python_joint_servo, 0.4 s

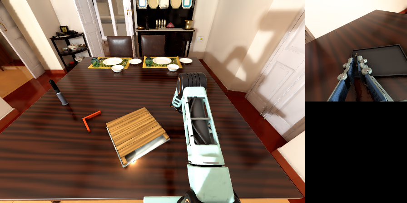R joints 1 64 -3 85 -55 74 -31, 479 -247 27, -36 -79 -50, -91 41 0, 10. Torso joints 303. Base. Camera 4 134 688, 75 -1 -66, -1 -100 0
arm.servo_j([0.014, 1.111, -0.046, 1.484, -0.954, 1.284, -0.542])
arm.gripper.move(0.010)
torso.move(0.303)
base.move(0.000, 0.000, 0.000)

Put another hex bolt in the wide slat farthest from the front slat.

arm.servo_j([0.032, 1.115, -0.021, 1.483, -0.976, 1.294, -0.530])
torso.move(0.304)
